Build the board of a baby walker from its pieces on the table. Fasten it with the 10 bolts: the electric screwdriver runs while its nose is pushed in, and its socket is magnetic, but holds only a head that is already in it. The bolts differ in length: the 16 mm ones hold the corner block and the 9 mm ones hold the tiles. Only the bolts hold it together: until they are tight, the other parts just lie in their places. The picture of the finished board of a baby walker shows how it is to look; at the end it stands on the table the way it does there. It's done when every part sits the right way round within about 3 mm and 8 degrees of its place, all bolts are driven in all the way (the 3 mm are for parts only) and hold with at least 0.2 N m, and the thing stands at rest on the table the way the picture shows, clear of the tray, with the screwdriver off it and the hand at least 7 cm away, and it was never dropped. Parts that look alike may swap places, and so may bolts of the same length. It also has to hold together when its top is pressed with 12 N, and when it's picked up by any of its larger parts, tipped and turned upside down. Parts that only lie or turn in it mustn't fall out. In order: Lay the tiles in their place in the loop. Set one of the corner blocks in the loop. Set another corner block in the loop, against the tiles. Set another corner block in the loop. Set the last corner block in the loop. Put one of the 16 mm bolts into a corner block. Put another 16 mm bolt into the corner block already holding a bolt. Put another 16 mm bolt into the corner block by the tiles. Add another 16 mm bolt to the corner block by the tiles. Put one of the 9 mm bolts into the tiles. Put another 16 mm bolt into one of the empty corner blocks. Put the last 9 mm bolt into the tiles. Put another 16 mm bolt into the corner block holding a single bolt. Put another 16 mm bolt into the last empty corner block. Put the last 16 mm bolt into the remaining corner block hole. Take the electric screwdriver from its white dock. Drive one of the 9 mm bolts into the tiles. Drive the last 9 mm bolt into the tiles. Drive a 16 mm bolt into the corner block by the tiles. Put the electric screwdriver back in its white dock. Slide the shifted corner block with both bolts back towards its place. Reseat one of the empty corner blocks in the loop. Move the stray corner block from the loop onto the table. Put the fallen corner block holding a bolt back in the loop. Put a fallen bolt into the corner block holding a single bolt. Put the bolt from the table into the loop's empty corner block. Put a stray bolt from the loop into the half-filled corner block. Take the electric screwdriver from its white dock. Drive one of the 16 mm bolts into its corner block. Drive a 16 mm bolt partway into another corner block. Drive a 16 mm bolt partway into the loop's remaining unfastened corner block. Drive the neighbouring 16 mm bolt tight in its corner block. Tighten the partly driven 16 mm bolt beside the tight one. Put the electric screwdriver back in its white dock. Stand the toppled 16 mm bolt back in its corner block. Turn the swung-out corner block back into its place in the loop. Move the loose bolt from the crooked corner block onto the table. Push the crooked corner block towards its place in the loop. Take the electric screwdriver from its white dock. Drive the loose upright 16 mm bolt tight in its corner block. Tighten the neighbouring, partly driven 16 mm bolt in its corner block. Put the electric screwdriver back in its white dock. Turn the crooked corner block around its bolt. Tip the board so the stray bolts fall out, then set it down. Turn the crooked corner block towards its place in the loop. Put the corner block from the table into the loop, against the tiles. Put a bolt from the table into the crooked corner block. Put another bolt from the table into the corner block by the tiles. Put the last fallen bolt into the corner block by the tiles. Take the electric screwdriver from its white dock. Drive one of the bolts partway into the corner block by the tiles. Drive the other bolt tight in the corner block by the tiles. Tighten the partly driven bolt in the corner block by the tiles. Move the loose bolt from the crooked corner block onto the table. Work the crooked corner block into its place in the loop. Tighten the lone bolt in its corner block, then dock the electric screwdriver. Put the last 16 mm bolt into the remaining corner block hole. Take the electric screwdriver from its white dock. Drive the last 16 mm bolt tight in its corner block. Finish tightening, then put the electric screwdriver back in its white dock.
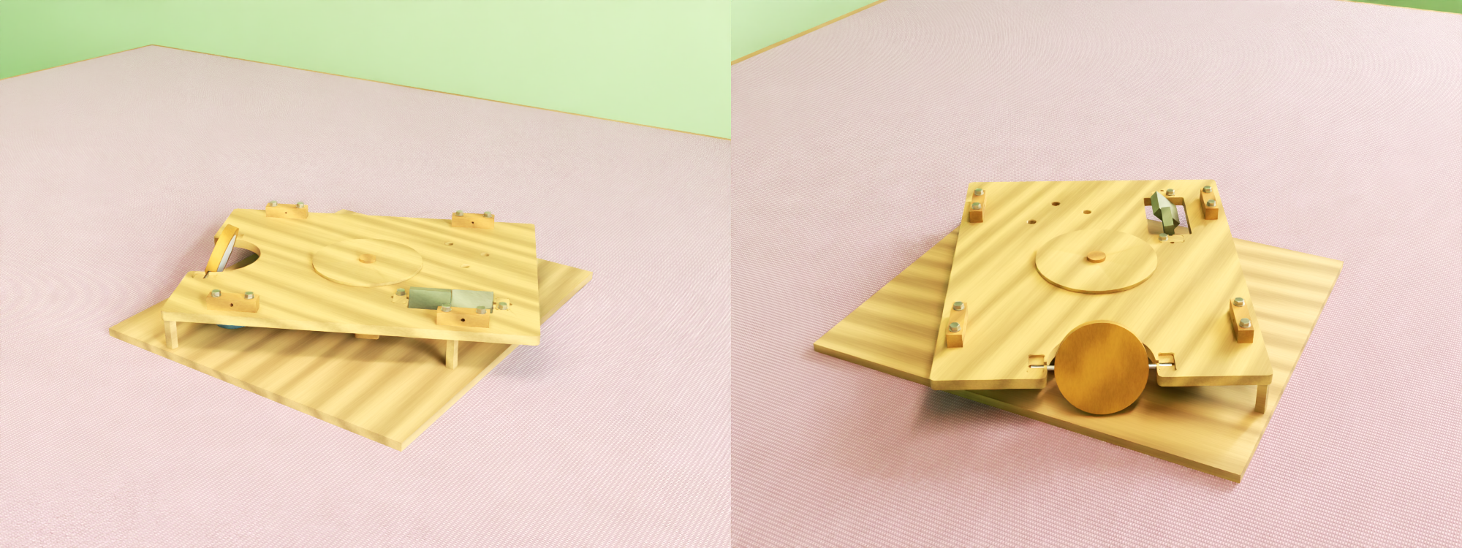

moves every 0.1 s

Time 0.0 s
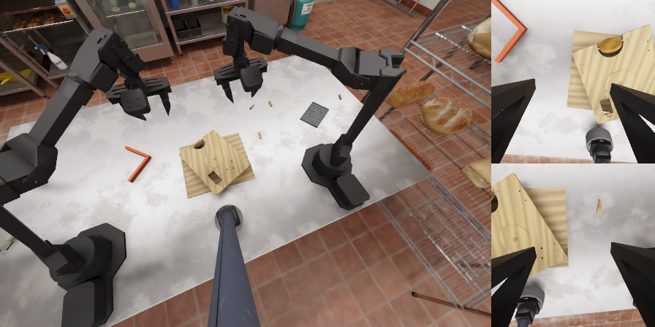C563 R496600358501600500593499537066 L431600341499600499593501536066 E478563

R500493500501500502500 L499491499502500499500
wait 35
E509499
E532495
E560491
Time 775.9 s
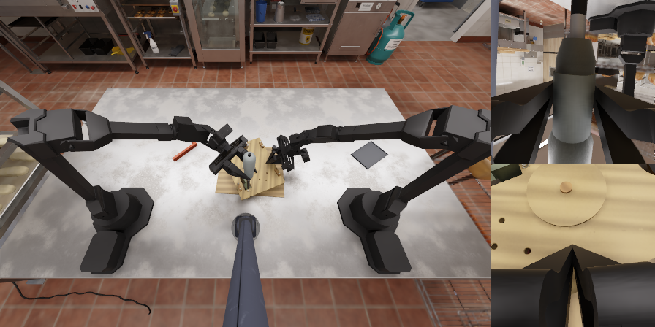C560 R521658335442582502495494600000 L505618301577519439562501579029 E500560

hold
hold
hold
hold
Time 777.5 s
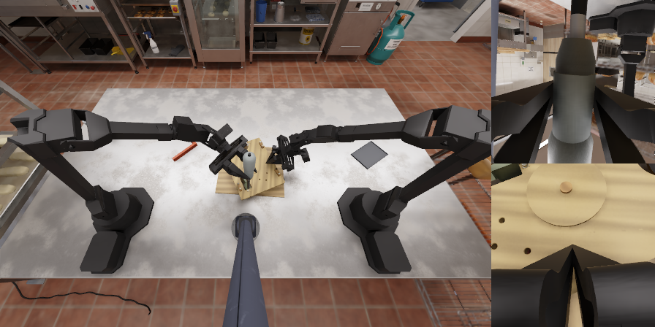C560 R521658335442582502495494600000 L505618301577519439562501579029 E500560

hold
hold
hold
hold
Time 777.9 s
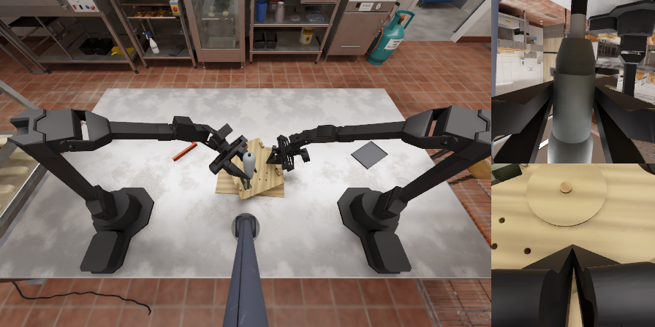C560 R521658335442582502495494600000 L505618301577519439562501579029 E500560

hold
hold
hold
hold
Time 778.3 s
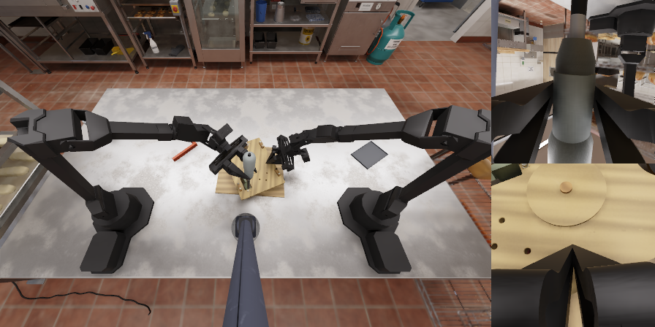C560 R521658335442582502495494600000 L505618301577519439562501579029 E500560

hold
hold
hold
hold
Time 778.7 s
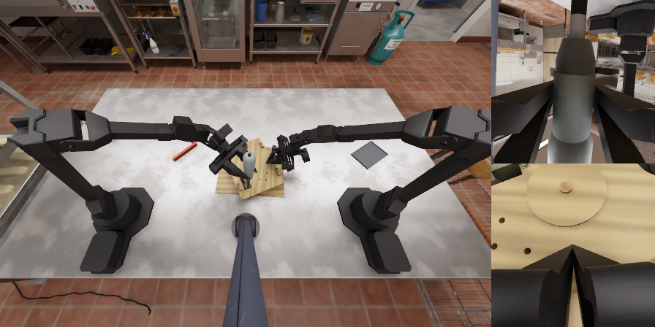C560 R521658335442582502495494600000 L505618301577519439562501579029 E500560

hold
hold
L499475501
L496473503502501494500
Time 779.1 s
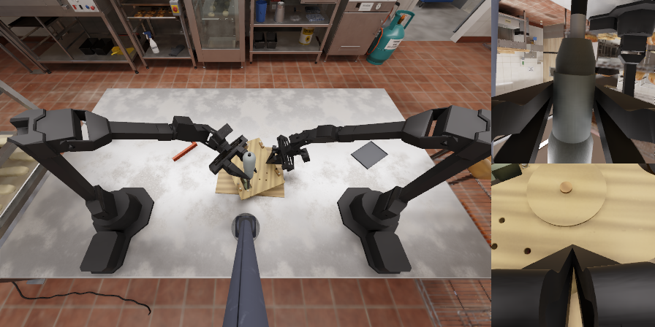C560 R521658335442582502495494600000 L505618301577519439562501579029 E500560

L490469507502503494500
L483466511502504494500
L479464514502505494500
L477465514502505495500
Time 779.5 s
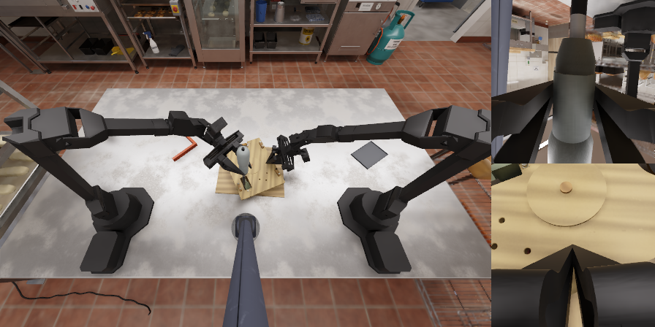C560 R521658335442582502495494600000 L500614304574519436565501576029 E500560

L480476511501504496500
L484491508500504498500
L490499505500502498500
L496503503
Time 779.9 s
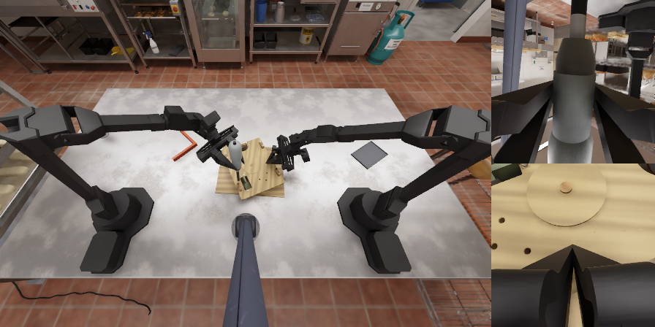C560 R521658335442582502495494600000 L495614307572519433568501573029 E500560

L500504502
hold
hold
hold
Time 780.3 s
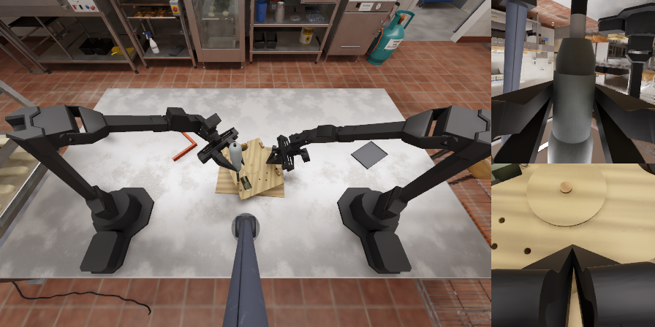C560 R521658335442582502495494600000 L496616307572519433568501573029 E500560

hold
hold
hold
hold
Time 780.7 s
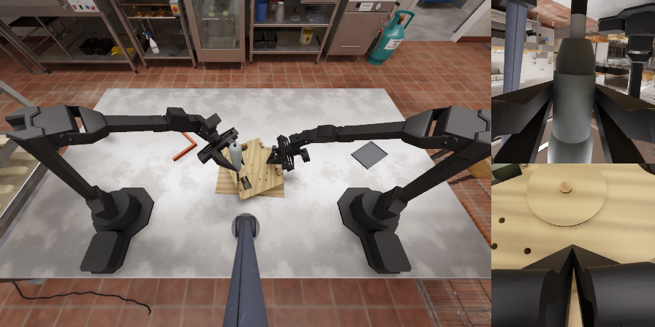C560 R521658335442582502495494600000 L496616307572519433568501573029 E500560

hold
hold
hold
hold
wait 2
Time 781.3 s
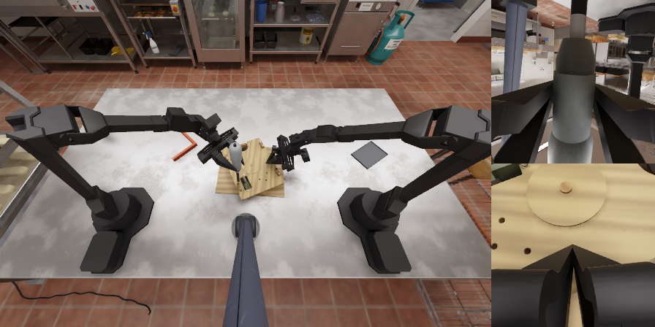C560 R521658335442582502495494600000 L496616307572519433568501573029 E500560

hold
hold
hold
hold
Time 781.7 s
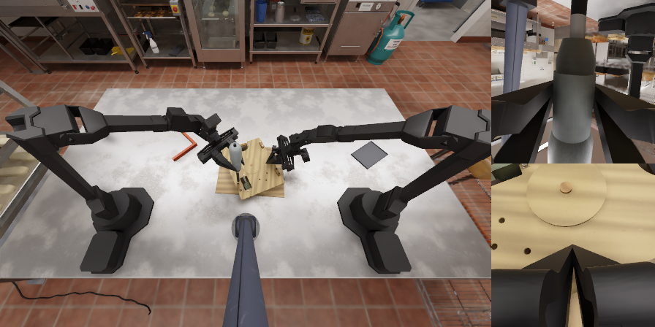C560 R521658335442582502495494600000 L496616307572519433568501573029 E500560

hold
hold
hold
hold
